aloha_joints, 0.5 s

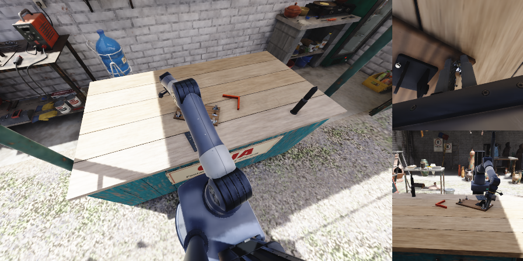R joints -7 74 34 -17 69 82, 730 28 793, 10 -26 -96, 93 36 0, 13. Torso joints 455. Base. Camera 10 132 1469, 54 -18 -82, -31 -95 0
[-0.130, 1.288, 0.593, -0.289, 1.202, 1.430, 0.12, 0.455, 0.000, 0.000, 0.000]

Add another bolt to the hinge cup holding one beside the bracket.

[-0.130, 1.242, 0.587, -0.284, 1.251, 1.414, 0.12, 0.455, 0.000, 0.000, 0.000]
